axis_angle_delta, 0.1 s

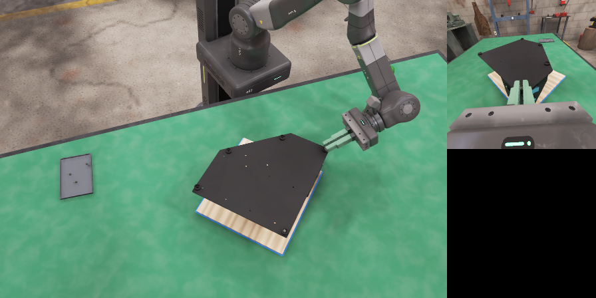R 593 -100 147, -18 -92 -35, -98 19 0, 6. Camera 996 -699 1057, -49 31 -81, 53 85 0

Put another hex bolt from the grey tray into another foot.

position: 0.0 0.0 -0.1; rotation: -0.50 0.86 0.12 0.1; gripper: 2.0
